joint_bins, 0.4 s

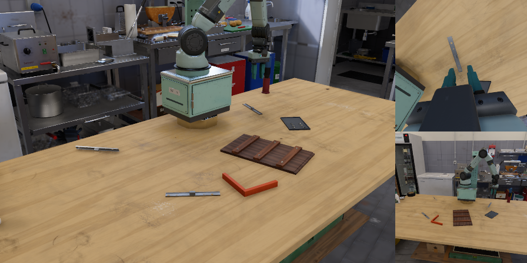R joints -59 34 28 126 -34 28 -44, 54 352 169, 0 1 -100, 39 92 1, 30. Camera 1220 -1065 647, -69 60 -40, 66 75 0

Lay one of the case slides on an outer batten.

93 157 79 140 87 79 153 82
